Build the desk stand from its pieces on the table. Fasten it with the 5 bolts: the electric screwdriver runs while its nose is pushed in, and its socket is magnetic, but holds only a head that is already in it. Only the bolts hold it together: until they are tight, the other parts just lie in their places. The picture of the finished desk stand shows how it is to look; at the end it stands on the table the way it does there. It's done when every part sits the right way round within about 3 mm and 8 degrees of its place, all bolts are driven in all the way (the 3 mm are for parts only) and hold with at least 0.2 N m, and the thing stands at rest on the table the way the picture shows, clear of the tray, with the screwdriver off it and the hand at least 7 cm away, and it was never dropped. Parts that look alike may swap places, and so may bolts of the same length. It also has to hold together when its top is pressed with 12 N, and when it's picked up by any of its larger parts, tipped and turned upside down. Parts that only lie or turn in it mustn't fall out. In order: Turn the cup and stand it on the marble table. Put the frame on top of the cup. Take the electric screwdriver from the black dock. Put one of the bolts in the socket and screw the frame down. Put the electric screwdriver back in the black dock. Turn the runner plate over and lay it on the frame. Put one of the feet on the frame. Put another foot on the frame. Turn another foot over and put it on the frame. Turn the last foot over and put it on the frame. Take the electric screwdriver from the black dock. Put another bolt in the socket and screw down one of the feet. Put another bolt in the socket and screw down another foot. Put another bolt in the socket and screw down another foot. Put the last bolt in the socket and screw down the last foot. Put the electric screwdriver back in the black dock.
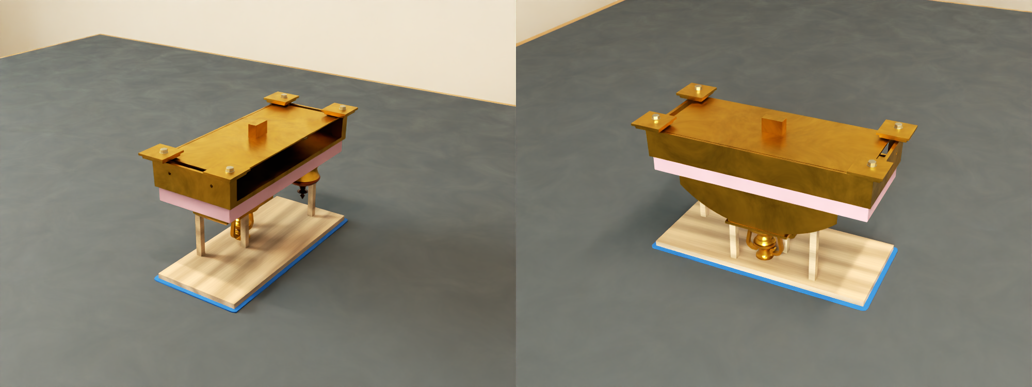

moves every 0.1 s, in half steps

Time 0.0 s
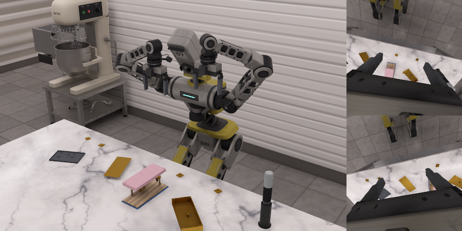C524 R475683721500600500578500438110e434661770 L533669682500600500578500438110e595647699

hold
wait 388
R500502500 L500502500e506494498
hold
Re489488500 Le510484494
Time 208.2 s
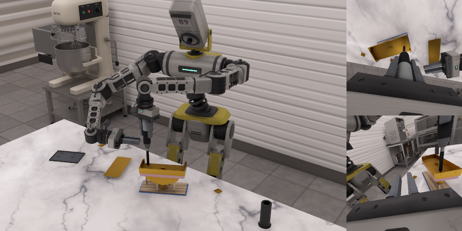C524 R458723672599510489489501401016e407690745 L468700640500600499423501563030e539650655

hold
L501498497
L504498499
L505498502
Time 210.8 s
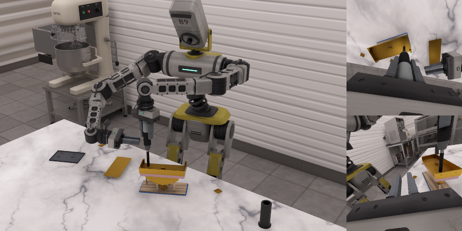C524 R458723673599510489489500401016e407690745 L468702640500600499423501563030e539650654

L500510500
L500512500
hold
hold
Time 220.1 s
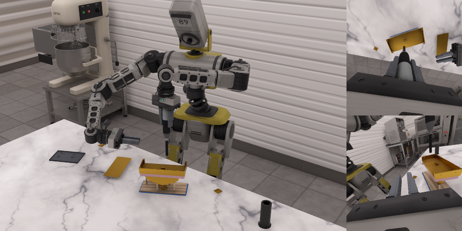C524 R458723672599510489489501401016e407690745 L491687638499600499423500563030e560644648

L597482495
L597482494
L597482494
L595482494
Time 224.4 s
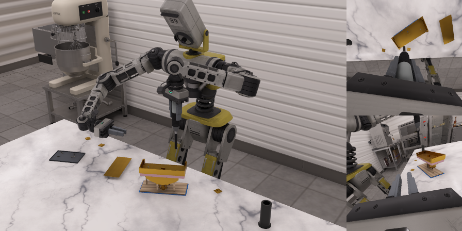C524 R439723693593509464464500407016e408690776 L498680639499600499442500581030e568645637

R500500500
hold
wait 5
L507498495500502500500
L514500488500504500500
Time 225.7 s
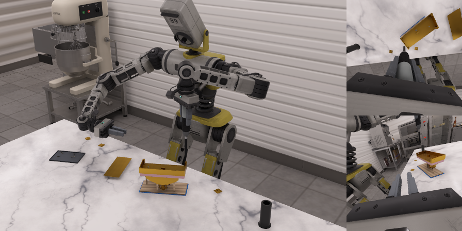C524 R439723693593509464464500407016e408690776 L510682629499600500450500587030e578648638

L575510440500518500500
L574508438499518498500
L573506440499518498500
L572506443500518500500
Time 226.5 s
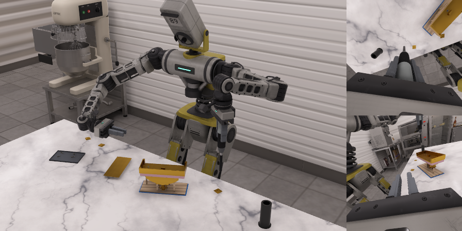C524 R439723693593509464464500407016e408690776 L543687603500600500475500597030e597654644

L572510439500520500500e519498510
Re500500500 L572508439498520501500
L572508437498518501500e505498502
Re499504503 L570508438499518498500
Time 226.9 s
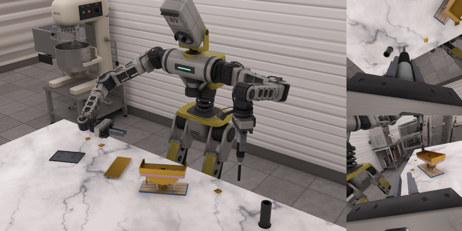C524 R439722693593509464464500407016e408689776 L559689589500600500489500599030e600654645

L570506438499518498500e489492494
Re499504503 L572508439499518498500
L568504443498518501500e477490490
L558506451498516501500
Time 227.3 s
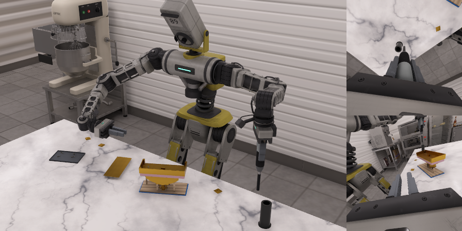C524 R439723693593509464464501407016e408690776 L574691576500600501502499600030e596654644

L541500462497512499500
L525508477499508498500
L512510487
L504510494
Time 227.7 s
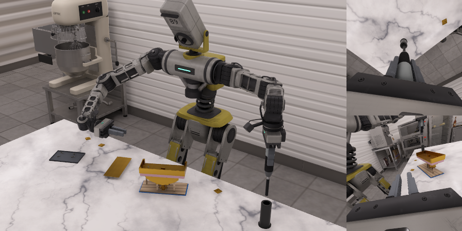C524 R439723693593509464464500407016e408690776 L579693572500600500507500600030e591652642

L499506498
hold
L498500501
hold
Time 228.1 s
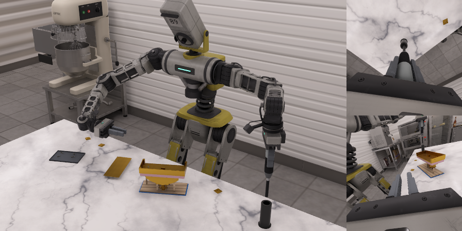C524 R439723693593509464464500407016e408690776 L579695572500600500507500600030e591653641

L500498500
hold
hold
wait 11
L501508502
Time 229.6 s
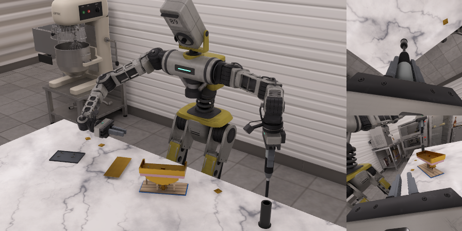C524 R439723693593509464464500407016e408690776 L579695572500600500507500600030e591653641

L503522501
L503538501
L503552501
L501560502500502500500
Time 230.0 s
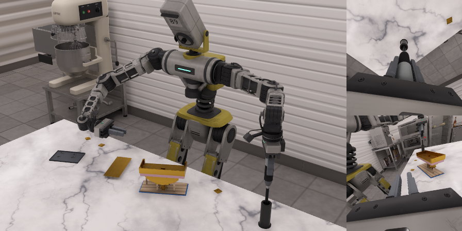C524 R439723693593509464464500407016e408690776 L580704572501600500507500600030e593656642

L500564500
L498560501
L500554500
L500538500
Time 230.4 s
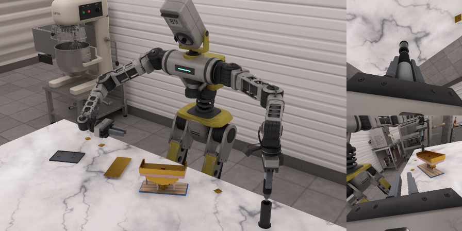C524 R439723693593509464464500407016e408690776 L580716572501600500508500600030e594661642

L500526500
L498518501
L500516500
L500514500
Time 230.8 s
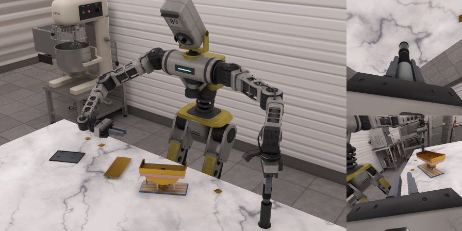C524 R439723693593509464464500407016e408690776 L579722572500600500508500600030e594662642

L501512502
L500508500
L500506500
hold
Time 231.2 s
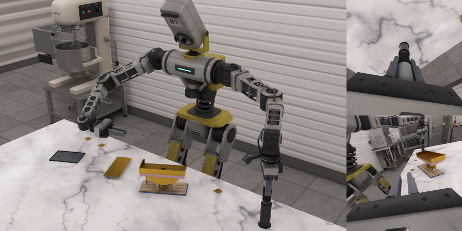C524 R439723693593509464464500407016e408690776 L580724572501600500508500600030e593663642

L498502501
hold
hold
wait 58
L499500503500500500528
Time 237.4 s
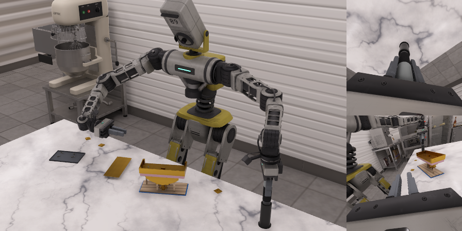C524 R439723693593509464464500407016e408690776 L580724571501600500508500600030e593663642

hold
hold
hold
R500500500500500500540
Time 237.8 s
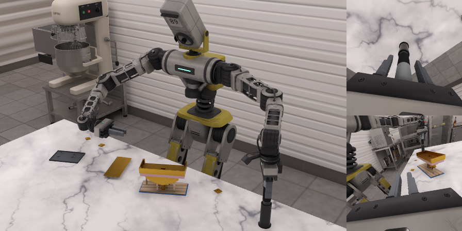C524 R439723693593509464464500407016e408690776 L579724572501600500508500600058e594663642

R499502498505500502540 L500492500
R499504496513502506540 L499480498
R499508492524504512540 L500458500
R499514487537506517540 L501440502
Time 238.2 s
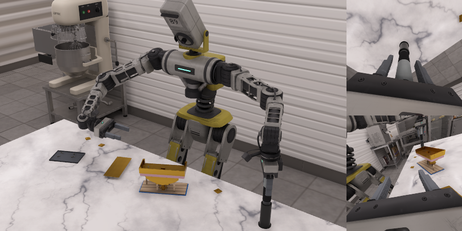C524 R439724692592517464463508408090e407688776 L579720572501600500508500600058e594662642

R498516484546508523510 L501428502
R494518481551512525500 L500424500
R493520481552518527500e488450481 L500426500
R493520481550520527500 L500430500
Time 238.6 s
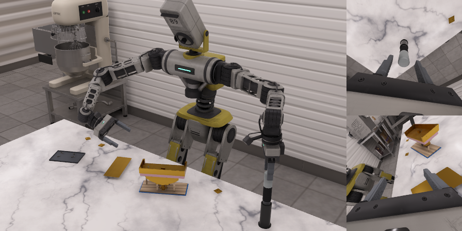C524 R438728688583545468451533419100e405679773 L580704572501600500508500600058e594656642

R493520481550524527500 L500446500
R493520481549526530500 L500464500
R493518481547530531500 L499478498
R493516481542532530500 L499488498
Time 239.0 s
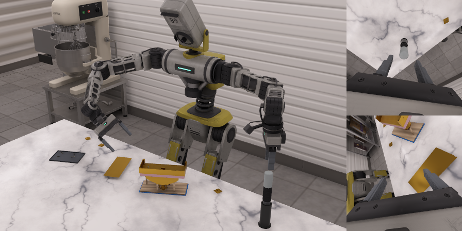C524 R436732684565572475429545445100e404669766 L580695572501600500508500600058e592653642

R491516484541534531500
R490516485539536532500 L500498500
R490516485535538533500e516446444
R489514483533540534500 Le501498502
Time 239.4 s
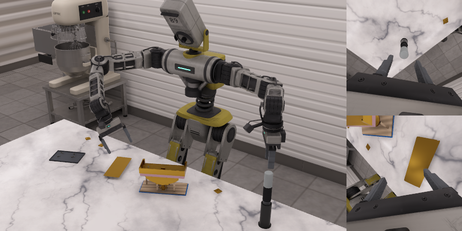C524 R434736681540591485409536479100e406659756 L579694572501600500508500600058e592652642

R489512483529542536500e530450434
R488514486526542537500
R490508485521540537500
R491518488517536532500
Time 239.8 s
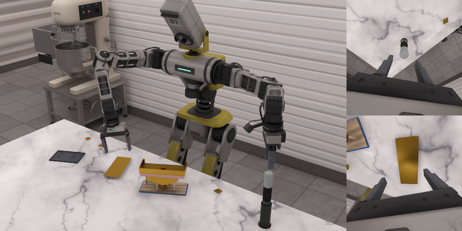C524 R432738678514599494401514509100e413649742 L580694572501600500508500600058e591653641

R494522490511524522500e522508463
R497526497504510509500
R498524501
R500516500501500502500
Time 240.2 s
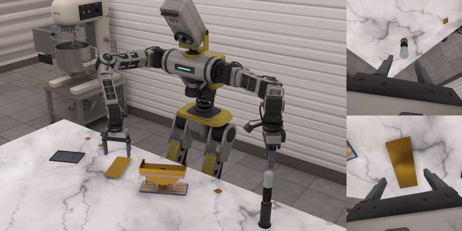C524 R431744676500600500403500524100e416652737 L579694572501600500508500600058e592652642

R501506497
R502502499500500500500
R501502502
hold
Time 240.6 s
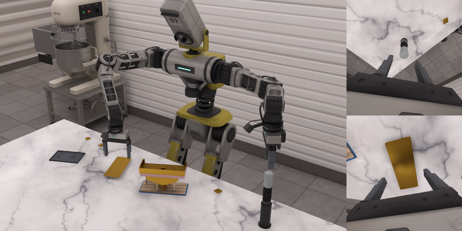C524 R431744676500600500403500524100e416652736 L580694572501600500508500600058e592652642

hold
hold
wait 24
R500504500
R500516500
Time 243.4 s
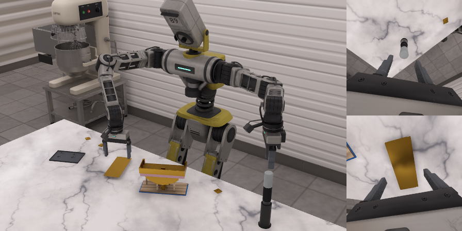C524 R431745676500600500403500524100e416652736 L580694572501600500508500600058e592652642

R499530498
R499544498
R499550498
R502544499
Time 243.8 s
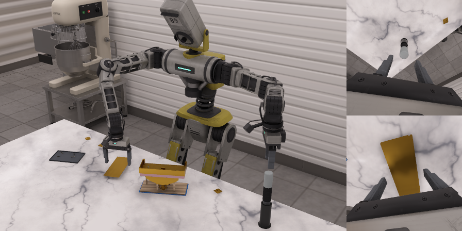C524 R431755676500600500403500524100e417658734 L580694572501600500508500600058e592652642

R502534499
R499520498
R499510498
R500506500
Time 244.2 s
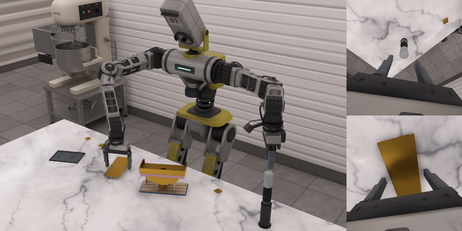C524 R431759676500600500403500524100e418662733 L580694572501600500508500600058e592652642

hold
hold
R498500501500500500460
R500500500500500500460
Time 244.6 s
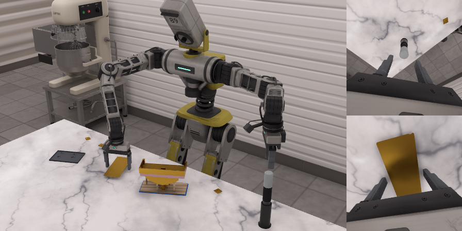C524 R431759676500600500403500524082e418662733 L580694572501600500508500600058e592652642

R500500500500500500460
R500500500500500500490
R500500500500500500490
R500500500500500500490
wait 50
R500492500 L493500505501500504472
R500480500 L484502513505502507500
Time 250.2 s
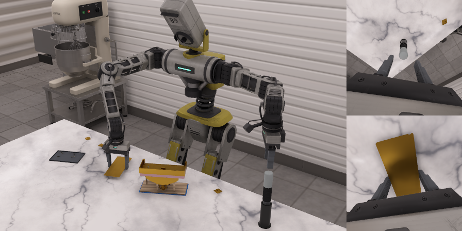C524 R431758676500600500403500524073e418662733 L578694572499600501508499600041e592652642

R502462499499500498500 L469504530509506512500
R505446502496496495500 L450506548514508518500
R513438499488488487500 L435506563516510524500
R523438497478476477500 L423506572519512527500
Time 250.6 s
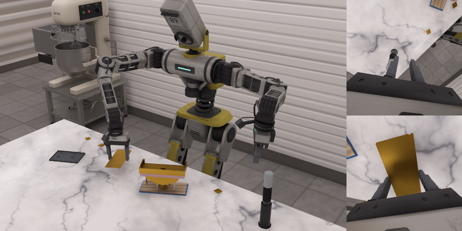C524 R432748676504600496402505520073e415656738 L569695581488599509514492599030e597655644

R535440495468468470500 L418504576521514530500
R539444495463466467500 L416504575519514531500
R542448496461466466500 L418504574519512531500
R539448495458468470500 L419502571520512533500
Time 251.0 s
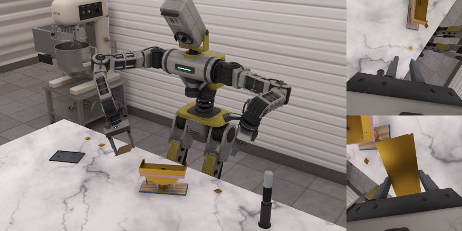C524 R441735675534590472406532487073e407657753 L549696599467590527528482594030e602658647

R538448493454468471500 L419502571518512534500
R538446493453470474500 L419502571518512534500
R539444495449472475500 L417502572518510534500
R538442498447474476500 L417502572516510535500
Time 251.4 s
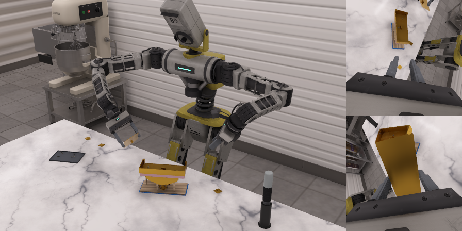C524 R449724673555570455417538458073e403666766 L534697613451578540539479589030e604661648

R539442500446476479500 L419502573516510535500
R538442498445480481500 L419502571515508537500
R536442498443484482500 L418502570515508537500e497508499
R535442501441486481500 L418500570514508535500
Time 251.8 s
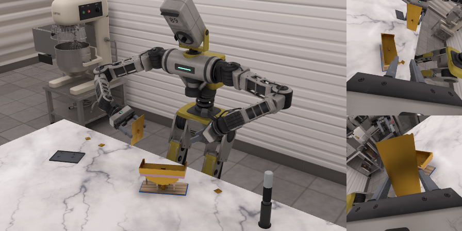C524 R457711673571539442431527433073e405679775 L516697629437558551551481584030e605663649

R532444500443490482500 L418500570512506536500
R528450500449492486500 L422504568513506538500
R522458502460496490500 L424502567513504538500
R516472502471498492500 L424500567512504536500e473528487
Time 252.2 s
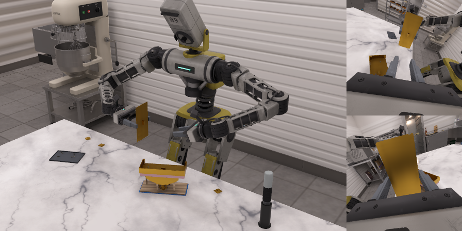C524 R463700673577506437437505423073e410692779 L497698646426530560560489580030e601668647

R510484503481500495500 L424500567512504536500
R507492501490500497500 L424500567512502536500
R504494500496500500500 L430500562511500532500
R502496499497500499500 L437500558509500527500
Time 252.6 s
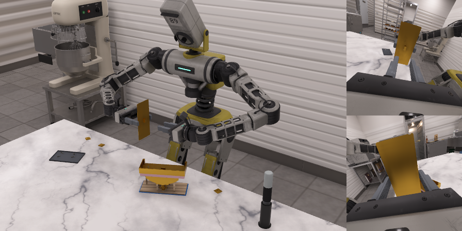C524 R464698674578501437437500422073e411696780 L481698660422506563563498578030e593677644

L449500544506500519500
L464502529
L477500518
L487502512e490498496
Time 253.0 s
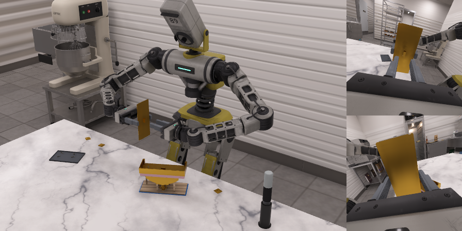C524 R464698674578500437437500422073e411696780 L474698666422500563563500578030e587683644

L494500507500500500500
L496500501
hold
hold
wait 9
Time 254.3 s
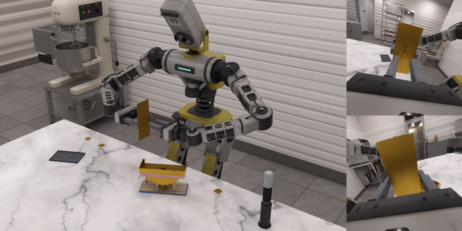C524 R464698674578500437437500422073e411696780 L473698666422500563563500578030e586683643

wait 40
L495500504
L486500512
L475500523503500501500
L466500529
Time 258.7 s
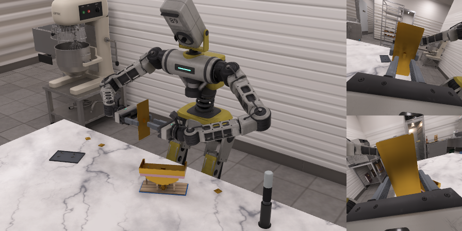C524 R464698674578500437437500422073e411696780 L470698669422500563563500578030e583684643

L466500529
L470500523
L478500515
L488500507
